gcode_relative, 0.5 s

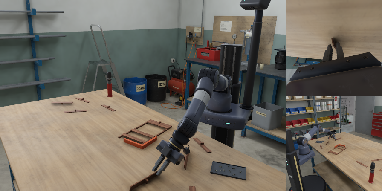R 816 -75 28, 47 -39 -79, 30 91 -27, 15. Base. Camera 1669 334 660, -83 -47 -30, -49 87 0

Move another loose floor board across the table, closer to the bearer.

G91 G1 X0.7 Y-0.9 Z-4.9 A0.0 B0.0 C0.3 S15.5
